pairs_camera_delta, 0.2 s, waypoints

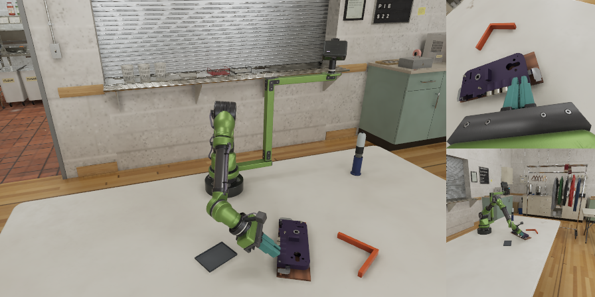R 154 307 947, 76 61 22, -22 56 -80, 6. Camera 725, -2 -91 -40

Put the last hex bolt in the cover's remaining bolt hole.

position x=+47 y=-2 z=-8 rotation rx=-6.8 ry=+0.5 rz=-12.0 grip=-2
